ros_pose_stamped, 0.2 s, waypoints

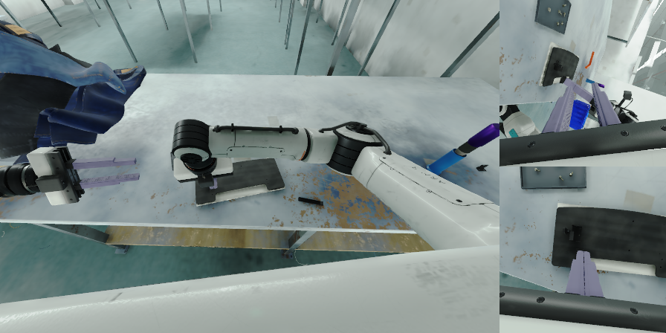R 419 80 70, 24 4 -97, 8 -100 -2, 0. L 430 278 165, 23 -93 -28, 48 -14 87, 35. Base. Head -6 54. Camera 143 -7 530, 59 -6 -81, -10 -99 0
right_pose: {position: {x: 0.4190, y: 0.0803, z: 0.0704}, orientation: {x: -0.992, y: -0.041, z: -0.120, w: 0.015}}
right_gripper: {position: 0.0000}
left_pose: {position: {x: 0.4303, y: 0.2785, z: 0.1649}, orientation: {x: 0.752, y: 0.269, z: -0.059, w: 0.599}}
left_gripper: {position: 0.0350}
base: {forward: 0.0000, left: 0.0000, turn_left: 0.000}
head: {pan: -0.105, tilt: 0.942}

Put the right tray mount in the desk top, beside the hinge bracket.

right_pose: {position: {x: 0.4188, y: 0.0823, z: 0.0694}, orientation: {x: -0.990, y: -0.057, z: -0.131, w: 0.007}}
left_pose: {position: {x: 0.4303, y: 0.2784, z: 0.1650}, orientation: {x: 0.752, y: 0.268, z: -0.060, w: 0.599}}
